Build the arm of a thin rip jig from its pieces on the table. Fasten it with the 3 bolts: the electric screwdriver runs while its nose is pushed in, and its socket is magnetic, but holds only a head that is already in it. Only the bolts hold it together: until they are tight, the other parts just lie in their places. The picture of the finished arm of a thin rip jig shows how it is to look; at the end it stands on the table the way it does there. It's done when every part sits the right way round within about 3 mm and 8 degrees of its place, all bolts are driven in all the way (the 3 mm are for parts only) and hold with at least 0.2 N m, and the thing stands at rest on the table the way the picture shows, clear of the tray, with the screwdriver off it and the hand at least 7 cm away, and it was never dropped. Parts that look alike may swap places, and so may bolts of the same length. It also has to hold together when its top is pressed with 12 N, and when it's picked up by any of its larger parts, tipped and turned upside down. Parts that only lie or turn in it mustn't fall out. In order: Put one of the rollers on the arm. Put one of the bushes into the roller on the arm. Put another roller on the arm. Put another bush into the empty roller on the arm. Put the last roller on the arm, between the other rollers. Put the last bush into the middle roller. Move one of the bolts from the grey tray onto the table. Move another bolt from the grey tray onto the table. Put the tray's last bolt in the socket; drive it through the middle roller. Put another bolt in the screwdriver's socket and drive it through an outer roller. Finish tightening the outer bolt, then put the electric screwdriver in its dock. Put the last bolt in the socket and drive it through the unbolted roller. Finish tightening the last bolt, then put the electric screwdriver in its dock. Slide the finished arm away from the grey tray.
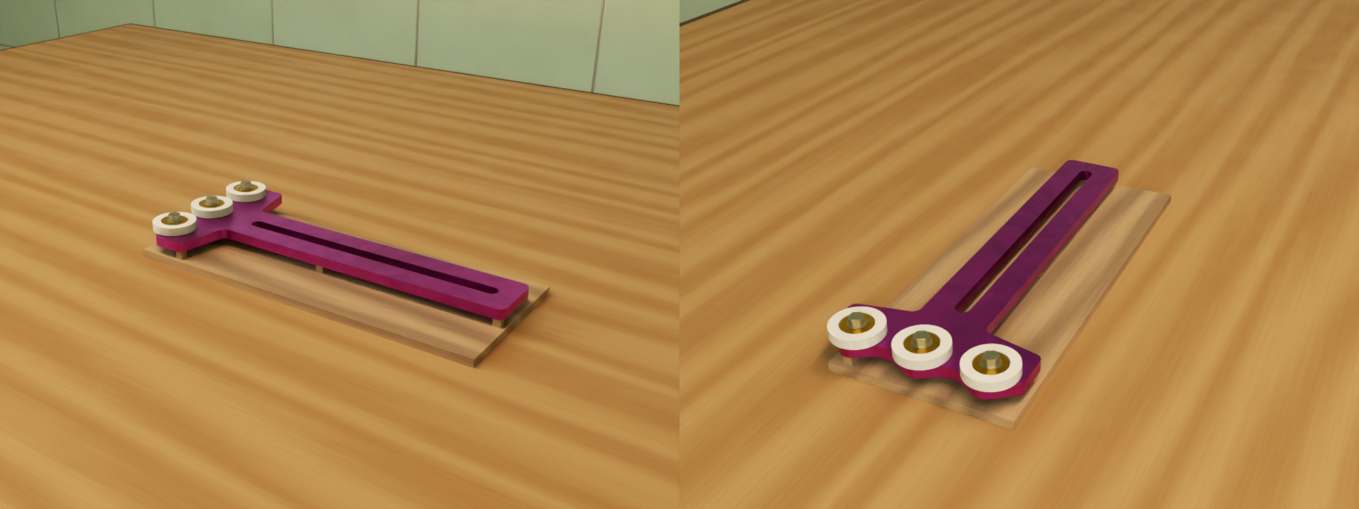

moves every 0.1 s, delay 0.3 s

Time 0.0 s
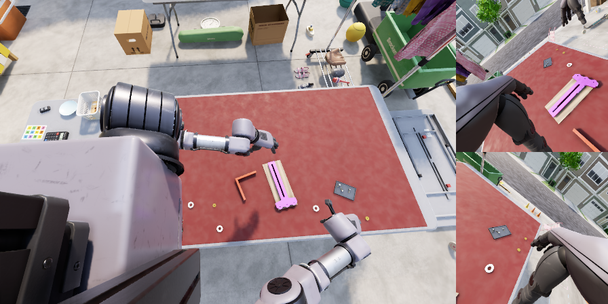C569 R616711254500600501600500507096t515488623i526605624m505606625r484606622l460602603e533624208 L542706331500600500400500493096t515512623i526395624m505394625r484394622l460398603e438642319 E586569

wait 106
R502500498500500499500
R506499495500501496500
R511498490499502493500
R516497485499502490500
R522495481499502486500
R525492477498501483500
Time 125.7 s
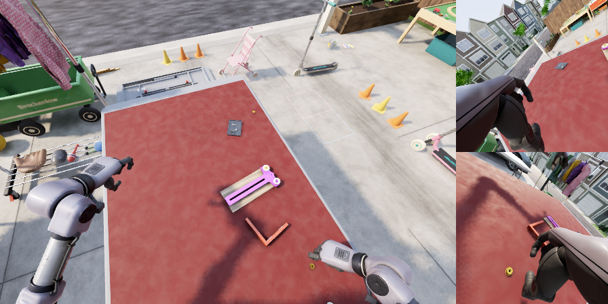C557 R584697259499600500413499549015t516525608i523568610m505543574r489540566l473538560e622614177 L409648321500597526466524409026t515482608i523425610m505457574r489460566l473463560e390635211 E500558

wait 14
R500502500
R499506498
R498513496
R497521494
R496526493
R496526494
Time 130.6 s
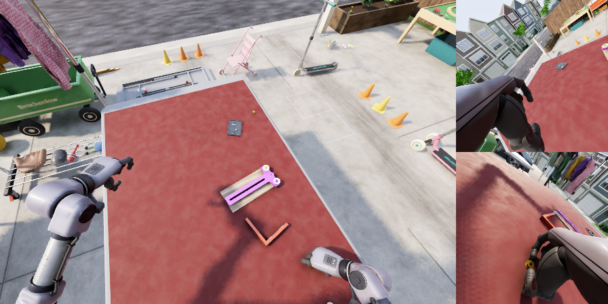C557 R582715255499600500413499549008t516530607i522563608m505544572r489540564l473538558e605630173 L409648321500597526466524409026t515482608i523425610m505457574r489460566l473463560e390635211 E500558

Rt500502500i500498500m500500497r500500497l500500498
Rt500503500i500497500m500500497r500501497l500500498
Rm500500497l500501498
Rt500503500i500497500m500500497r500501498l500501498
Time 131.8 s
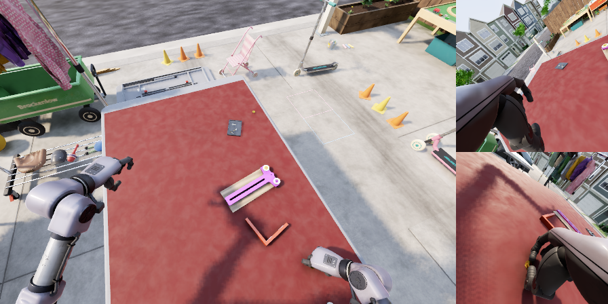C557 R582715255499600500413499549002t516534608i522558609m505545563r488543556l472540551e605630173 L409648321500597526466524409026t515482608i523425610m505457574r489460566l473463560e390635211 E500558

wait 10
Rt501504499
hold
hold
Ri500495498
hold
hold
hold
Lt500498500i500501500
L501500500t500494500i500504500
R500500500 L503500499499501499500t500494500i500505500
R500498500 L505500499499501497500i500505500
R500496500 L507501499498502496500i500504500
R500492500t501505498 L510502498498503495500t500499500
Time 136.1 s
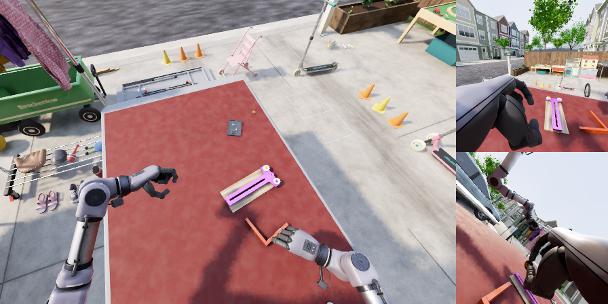C557 R541683277439566544434427517002t517534609i522557609m505545563r488543556l472540551e600637180 L452654312567573486453527416014t516474609i523432610m505457574r489460566l473463560e404643220 E500558

R471486515511497513500 L522504497496505489500
R471486515511497514500 L522505497496505489500
R471487516511497514500 L521505497495505490500
R471487516511497513500 L521505497495505490500
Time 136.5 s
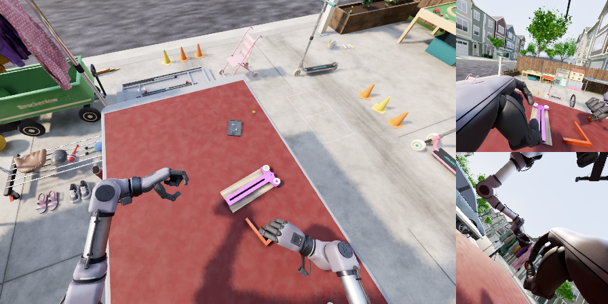C557 R528676284426544551450414501002t517534609i522557609m505545563r488543556l472540551e587645186 L462655310577559475451529417014t516474609i523432610m505457574r489460566l473463560e411645222 E500558

R472487515511497513500 L521505497496505489500
R472486515511497513500 L522505496496505489500
R472486515510497513500 L522504496495505489500
R474488515509498511500t500505498 L521504496495505490500
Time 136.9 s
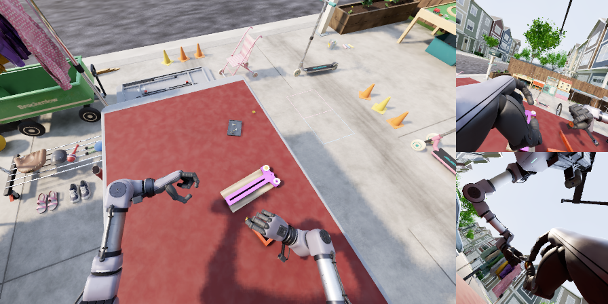C557 R515669291417519553469406484002t517534609i522557609m505545563r488543556l472540551e573651197 L472656309583544466450531419014t516474609i523432610m505457574r489460566l473463560e419647225 E500558

R478490513508498509500 L520504496496504492500
R481492510507498508500 L520504495497504493500
R485493508506498507500 L519504495498503494500
R489495506504499505500i500496498 L516504494498502495500
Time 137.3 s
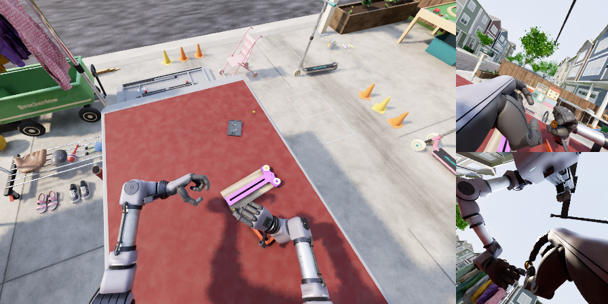C557 R503663297414495551487406469002t516534609i522557609m505545563r488543556l472540551e560653210 L481658306586528457449534421014t516474609i523432610m505457574r489460566l473463560e427649228 E500558

R493497504502499503500 L513503494498501497500
L510502495499501498500
L508502496
R500500500t501505497 L506502497
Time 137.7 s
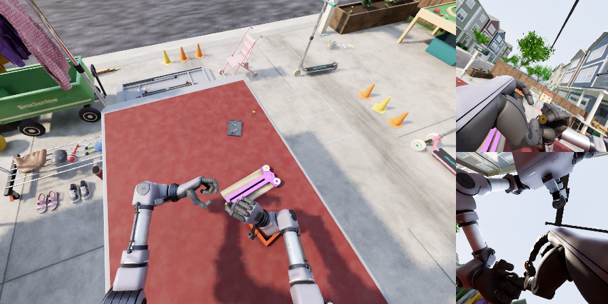C557 R497659300414483549497408461002t516534609i522557609m505545563r488543556l472540551e554652219 L489659304586519452449535422014t516474609i523432610m505457574r489460566l473463560e434649229 E500558

L504501498
hold
Rt501505498
hold
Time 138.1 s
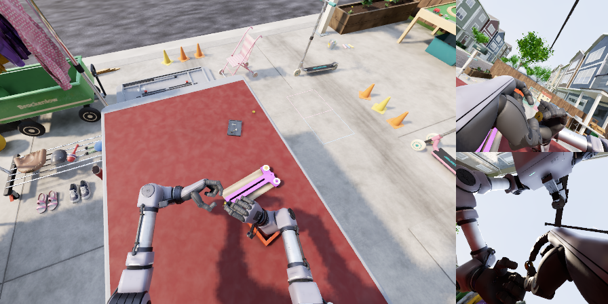C557 R496659300414482548497408461002t516534608i522557609m505545563r488543556l472540551e553652221 L492660302586517452449536422014t516474609i523432610m505457574r489460566l473463560e437650228 E500558

hold
hold
hold
hold
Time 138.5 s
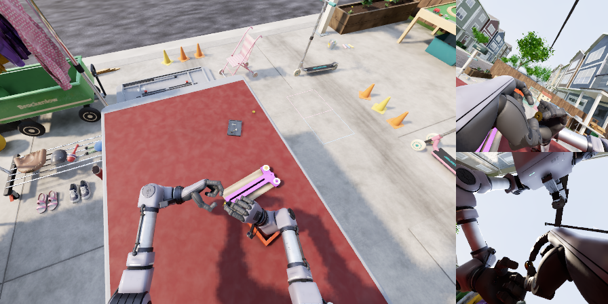C557 R496659300414482548497408461002t516534608i522557609m505545563r488543556l472540551e553652221 L493660302586517452449536422014t516474609i523432610m505457574r489460566l473463560e438650227 E500558

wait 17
L501500499
L502501498500499499500
L504502497499498499500
L506503496499497498500
L507503495
L507502496500498498500
L506501497500499499500
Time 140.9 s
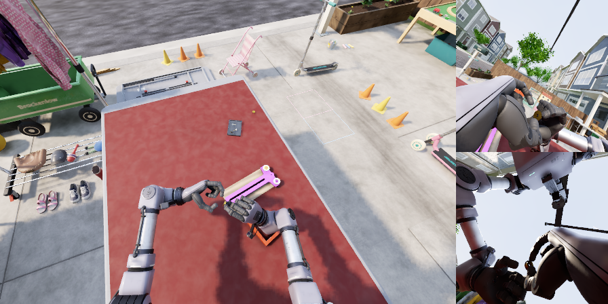C557 R496659300414482548497408461002t516534608i522557609m505545563r488543556l472540551e553652221 L494660301587516453450536421014t516474609i523432610m505457574r489460566l473463560e438651226 E500558

L504500498
L502500499
hold
Lt500498500i500501500
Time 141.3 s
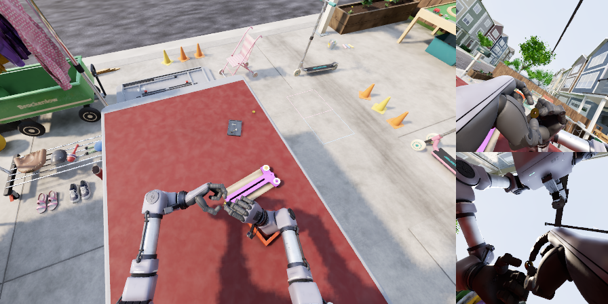C557 R496659300414482548497408461002t516534608i522557609m505545563r488543556l472540551e553652221 L497661300588514455453536419014t516474609i523432610m505457574r489460566l473463560e440651223 E500558

Rt502505498 Lt500495500i500505500
Lt500495500
Li500505500
Rt501505498 Li500505500
Lt500499500i500505500
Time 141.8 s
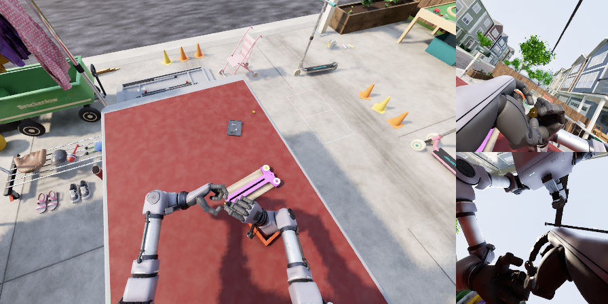C557 R496659300414482548497408461002t516534608i522557609m505545563r488543556l472540551e553652221 L497661300588514455453536419012t516472609i523434610m505457574r489460566l473463560e441651223 E500558

Lt500498500
Lt500501499i500501499
Lt500499498i500502498m500500497r500500497l500500498
hold
